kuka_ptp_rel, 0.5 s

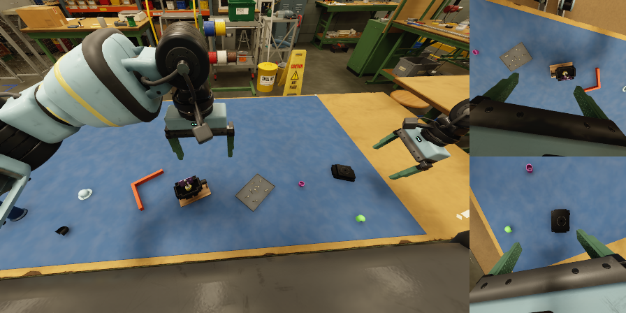R joints 70 80 -47 87 -84 82 -80, 462 -536 939, 14 24 -96, 99 -13 11, 110. L joints 112 20 -73 105 -86 106 -95, 430 48 1062, 0 0 -100, 0 100 0, 110. Torso joints 442. Base. Head -4 50. Camera 171 -6 1350, 64 -5 -77, -7 -100 0

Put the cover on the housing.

R: PTP_REL {A1 13.99, A2 -9.77, A3 -18.56, A4 -8.53, A5 -6.55, A6 0.22, A7 9.28}
